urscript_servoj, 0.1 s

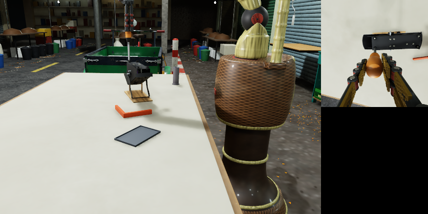R joints 5 23 13 79 -1 65 -26, 680 -58 360, 0 -2 -100, -37 93 -2, 36. Torso joints 239. Base. Camera 436 1399 400, 4 -95 -31, -100 -5 1
servoj([0.0829, 0.3940, 0.2265, 1.3772, -0.0201, 1.1319, -0.4517])
rq_move(185)
set_torso([0.239])
set_base([0.000, 0.000, 0.0000])

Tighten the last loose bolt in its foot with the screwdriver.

servoj([0.0829, 0.3955, 0.2256, 1.3749, -0.0192, 1.1326, -0.4519])
rq_move(216)
